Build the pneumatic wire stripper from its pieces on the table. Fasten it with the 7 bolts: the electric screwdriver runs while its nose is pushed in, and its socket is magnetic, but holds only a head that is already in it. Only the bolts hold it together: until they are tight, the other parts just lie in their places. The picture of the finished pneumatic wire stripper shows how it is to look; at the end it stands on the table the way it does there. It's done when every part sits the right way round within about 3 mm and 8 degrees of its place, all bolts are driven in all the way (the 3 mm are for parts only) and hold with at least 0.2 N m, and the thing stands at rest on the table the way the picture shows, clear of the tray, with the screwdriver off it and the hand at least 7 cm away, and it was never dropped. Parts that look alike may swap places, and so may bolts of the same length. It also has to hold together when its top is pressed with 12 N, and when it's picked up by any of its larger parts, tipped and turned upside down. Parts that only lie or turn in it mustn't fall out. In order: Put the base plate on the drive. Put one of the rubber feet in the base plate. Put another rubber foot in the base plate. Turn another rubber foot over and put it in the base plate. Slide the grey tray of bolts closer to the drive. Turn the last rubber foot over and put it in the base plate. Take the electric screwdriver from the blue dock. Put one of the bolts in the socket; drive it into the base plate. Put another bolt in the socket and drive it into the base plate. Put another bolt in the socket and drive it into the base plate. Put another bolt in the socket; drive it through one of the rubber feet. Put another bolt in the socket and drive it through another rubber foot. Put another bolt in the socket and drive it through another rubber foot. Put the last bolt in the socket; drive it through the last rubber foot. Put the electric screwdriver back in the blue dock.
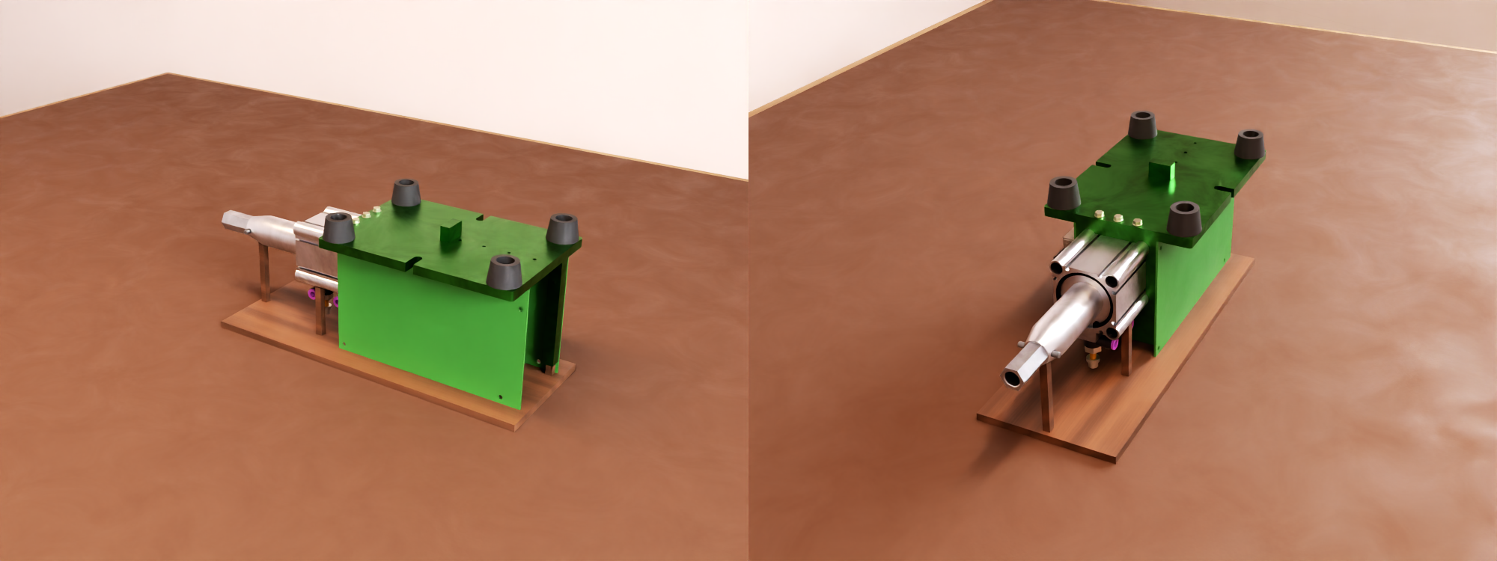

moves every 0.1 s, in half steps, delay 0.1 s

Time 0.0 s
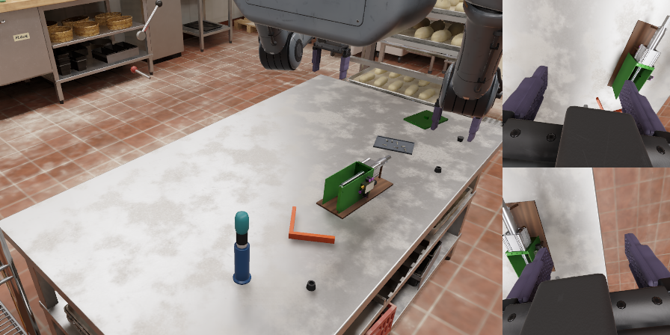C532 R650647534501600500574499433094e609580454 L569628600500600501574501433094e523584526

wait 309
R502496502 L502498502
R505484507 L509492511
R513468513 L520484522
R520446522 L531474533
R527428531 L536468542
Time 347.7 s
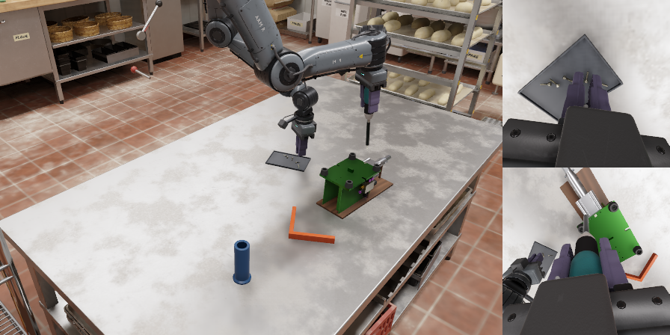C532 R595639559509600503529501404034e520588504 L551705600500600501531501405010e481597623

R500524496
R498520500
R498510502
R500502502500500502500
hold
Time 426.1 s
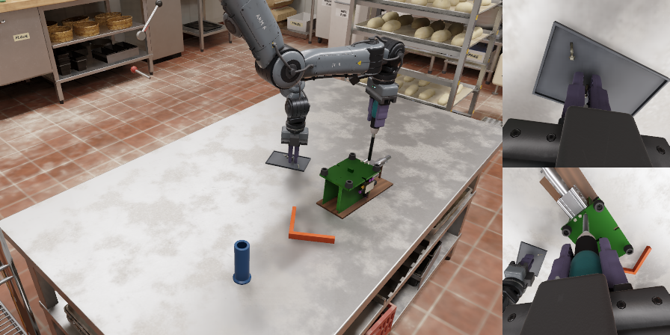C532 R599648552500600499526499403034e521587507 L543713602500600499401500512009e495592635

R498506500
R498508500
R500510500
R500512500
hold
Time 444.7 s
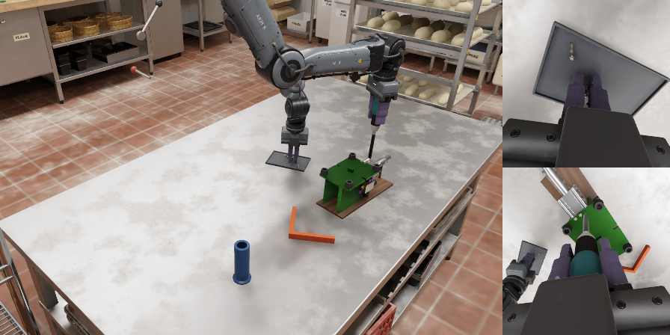C532 R599645552500600499526499403034e521587507 L543713602500600499401500512010e495592635

hold
hold
hold
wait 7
R500500500
R502504500
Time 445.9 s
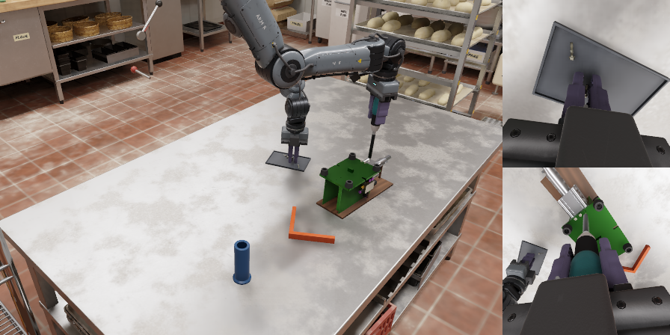C532 R599645552500600499526499403034e521587507 L543713602500600499401500512010e495592635

R502508500
R504508500
R502506500
hold
hold
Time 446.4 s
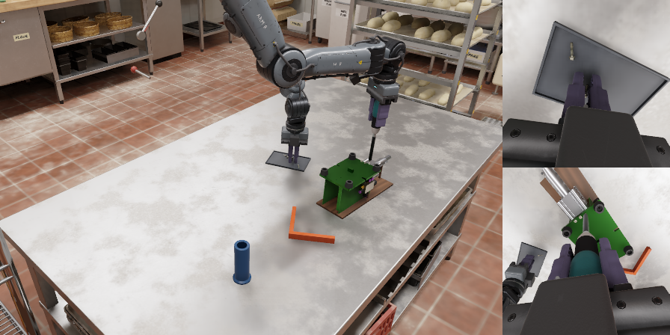C532 R599648552500600499526499403034e522587507 L543713602500600499401500512010e495592635

hold
hold
hold
hold
hold
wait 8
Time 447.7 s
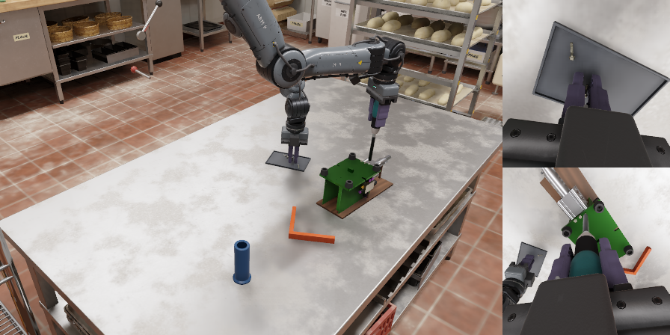C532 R599648552500600499526499403034e522587507 L543713602500600499401500512010e495592635

R502498500
R502500502
hold
R500502500
R500502498
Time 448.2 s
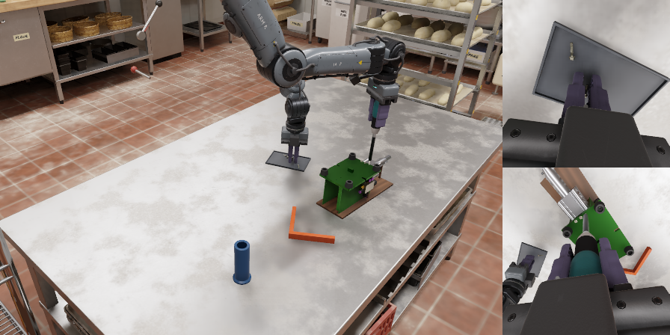C532 R600648552500600499526499403034e522587507 L543713602500600499401500512010e495592635

R498504498
R498504500
R500506500
R500506500
R500504500
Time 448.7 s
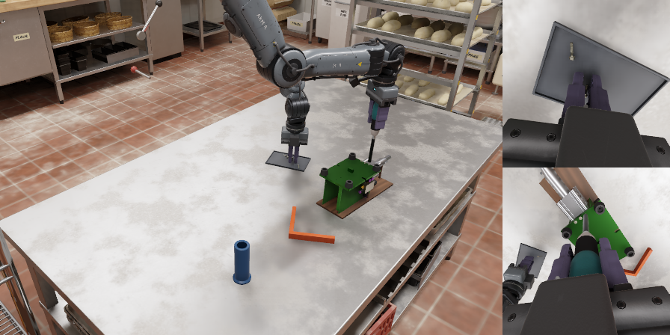C532 R599650552500600499526499403034e522587507 L543713602500600499401500512010e495592635

hold
hold
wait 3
R500502500
R500506500
R500506500
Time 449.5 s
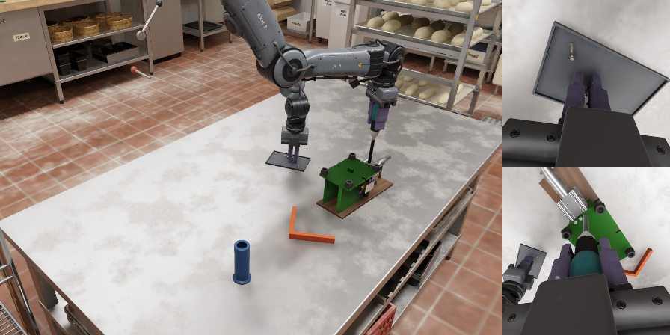C532 R599650552500600499526499403034e522587507 L543713602500600499401500512010e495592635

R498506500
R498508500
hold
R496508498
hold
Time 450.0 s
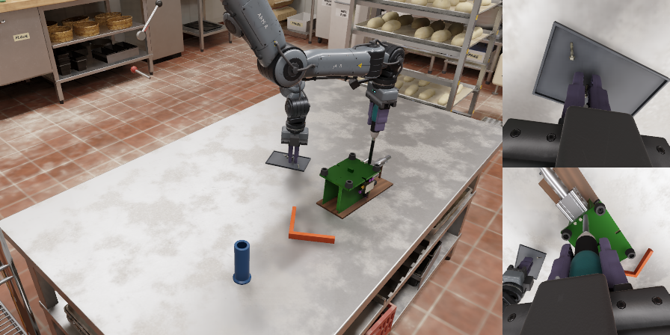C532 R600651552500600499526499403034e522586507 L543713602500600499401500512009e495592635

hold
hold
R496508500
hold
R496510498
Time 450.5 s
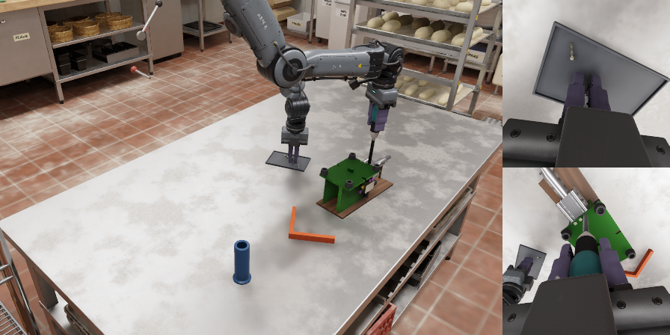C532 R599651552500600499526499403034e522587507 L543713602500600499401500512009e495592635

hold
hold
hold
hold
hold
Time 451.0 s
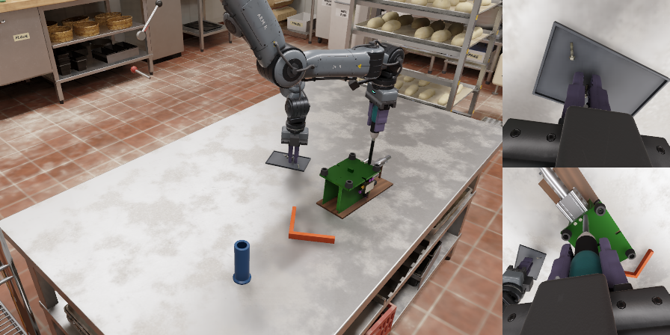C532 R599652552500600499526499403034e522587507 L543713602500600499401500512009e495592635

R494510497
hold
hold
hold
hold
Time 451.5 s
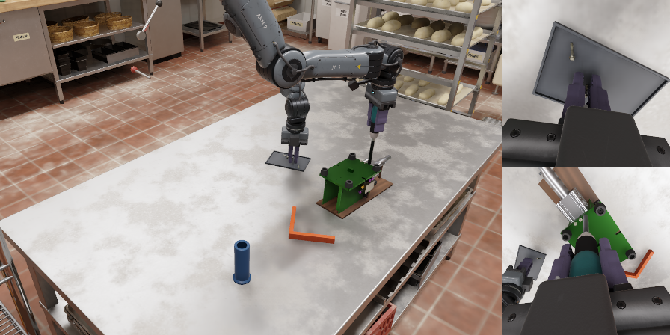C532 R599652552501600499526499403034e521587507 L543713602500600499401500512009e495592635

R496510498
hold
hold
hold
hold
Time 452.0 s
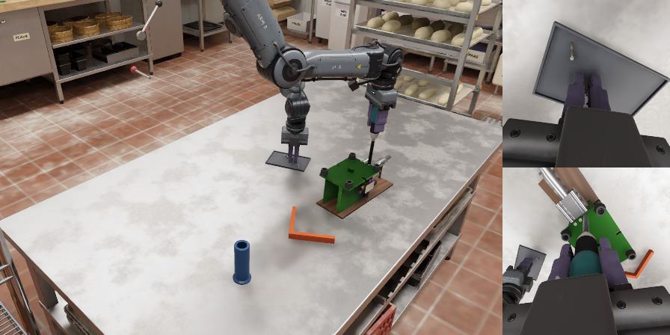C532 R599652552500600499526499403034e522587507 L543713602500600499401500512009e495592635

hold
hold
R496510498
hold
hold
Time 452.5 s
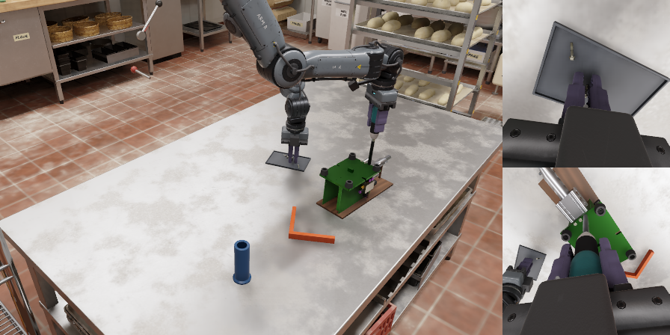C532 R599652552500600500526499403034e522587507 L543713602500600499401500512009e495592635

hold
hold
hold
hold
hold
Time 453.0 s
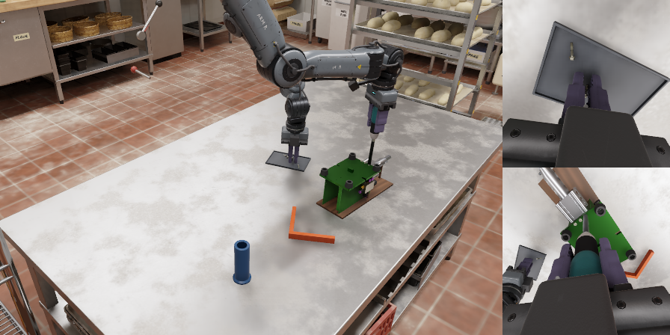C532 R599652552500600499526499403034e522587507 L543713602500600499401500512009e495592635

hold
R494510497
hold
hold
hold
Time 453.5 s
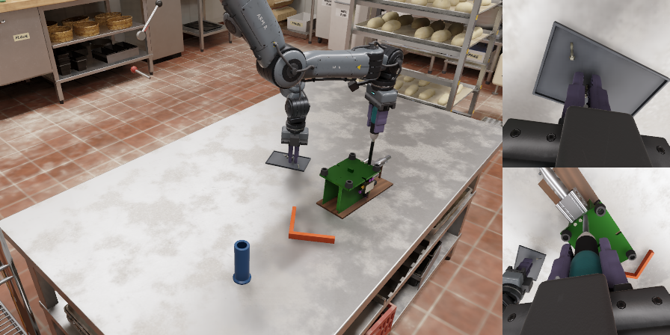C532 R599652552501600500526499403034e522587507 L543713602500600499401500512009e495592635

hold
hold
R496510498
hold
hold
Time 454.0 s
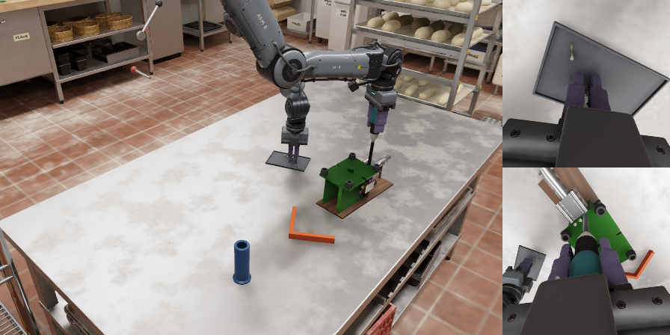C532 R599653552500600500526499403034e522587507 L543713602500600499401500512009e495592635

hold
hold
hold
R494510497
hold
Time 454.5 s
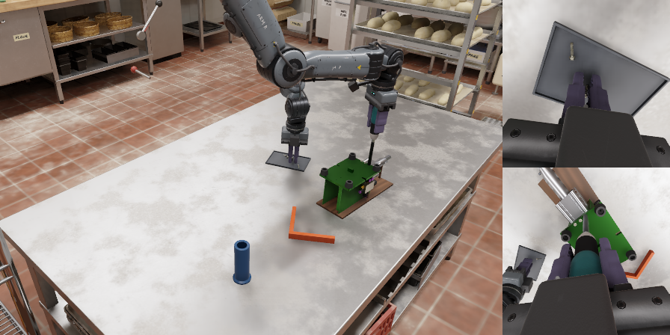C532 R599653552500600500526499403034e522587507 L543713602500600499401500512009e495592635

hold
R496510498
hold
hold
hold
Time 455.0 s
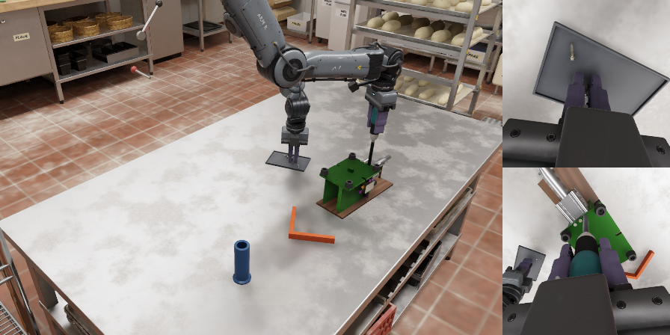C532 R599653552500600499526499403034e522587507 L543713602500600499401500512009e495592635

hold
hold
hold
hold
hold
hold
L498502500
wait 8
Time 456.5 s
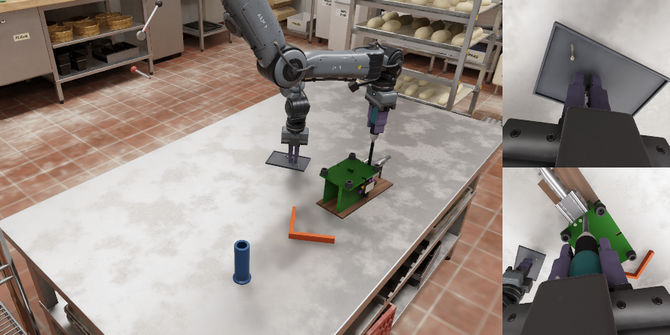C532 R599653552500600500526500403034e522587507 L543713602500600499401500512009e495592635

hold
hold
hold
hold
hold
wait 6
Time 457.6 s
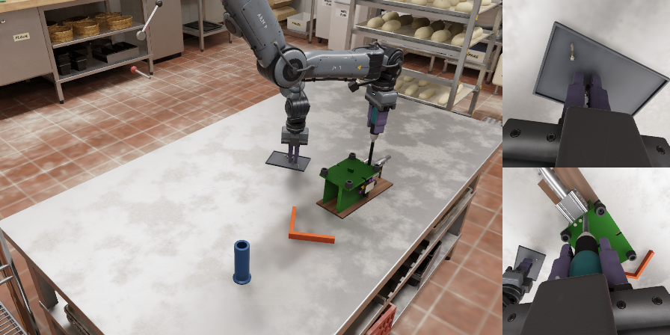C532 R599653552500600499526499403034e522587507 L543713602500600499401500512010e495592635

hold
hold
hold
hold
hold
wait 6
